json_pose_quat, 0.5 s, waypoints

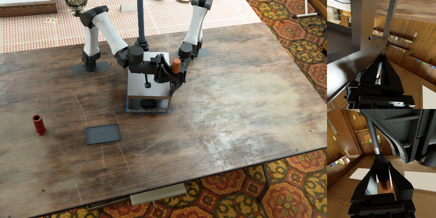R 442 29 1007, 30 95 0, -95 30 -2, 36. L 441 30 903, 79 -60 -11, 60 80 0, 10. Camera 1401 -410 2071, -58 25 -78, 29 95 9
{"right": {"position": [0.442, 0.029, 1.007], "rotation": [0.574, -0.423, 0.568, 0.412], "gripper": 0.036}, "left": {"position": [0.441, 0.030, 0.903], "rotation": [0.634, 0.235, 0.705, -0.213], "gripper": 0.010}}

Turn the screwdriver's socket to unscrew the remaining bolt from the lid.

{"right": {"rotation": [0.574, -0.424, 0.567, 0.412], "gripper": 0.026}, "left": {"position": [0.441, 0.030, 0.902], "rotation": [0.634, 0.233, 0.706, -0.211], "gripper": 0.025}}
